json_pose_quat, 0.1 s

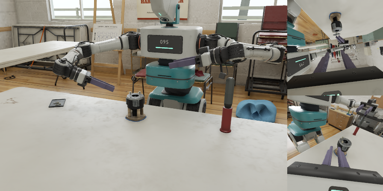R 448 -157 137, -47 77 -43, 83 56 9, 20. L 410 149 274, 0 -97 -26, 100 0 0, 50. Base. Camera 1467 507 515, -85 -41 -33, -43 90 -1
{"right": {"position": [0.448, -0.157, 0.137], "rotation": [0.451, -0.377, -0.758, -0.282], "gripper": 0.020}, "left": {"position": [0.410, 0.149, 0.274], "rotation": [0.430, 0.561, 0.562, -0.430], "gripper": 0.050}, "base": [0.000, 0.000, 0.000]}

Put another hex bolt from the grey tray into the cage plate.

{"right": {"position": [0.451, -0.206, 0.125], "rotation": [0.391, -0.381, -0.799, -0.252]}, "left": {"position": [0.410, 0.149, 0.273], "rotation": [0.431, 0.561, 0.561, -0.430]}}
